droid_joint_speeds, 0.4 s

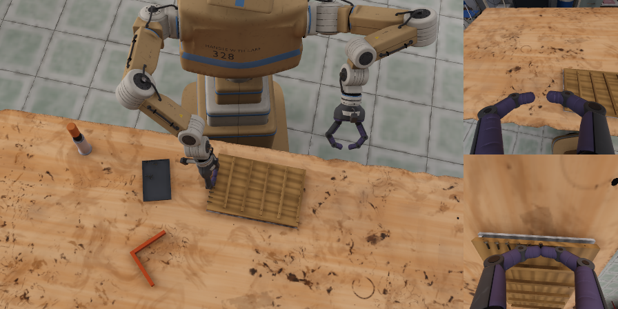R joints 113 13 -125 91 -45 14 5, 462 -106 23, 11 22 -97, -97 25 -5, 0, tips 0 -7 130, 0 6 130. L joints 142 56 -113 138 -70 -16 -105, 458 298 232, 74 -6 -67, -9 -100 0, 17, tips 0 17 130, 0 -16 130. Torso joints 375. Base. Camera 1052 -116 1742, -37 4 -93, 5 100 2

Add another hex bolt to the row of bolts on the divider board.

[0.01, -0.01, 0.01, 0.00, -0.01, 0.01, 0.00, 1.00, 0.000, 0.000, 0.000, 0.000, 0.003, 0.003, 0.00, 0.00, 0.00, 0.00, 0.00, 0.00, 0.00, 0.87, 0.000, 0.000, 0.000, 0.000, 0.000, 0.000, 0.000, 0.000, 0.000, 0.000]
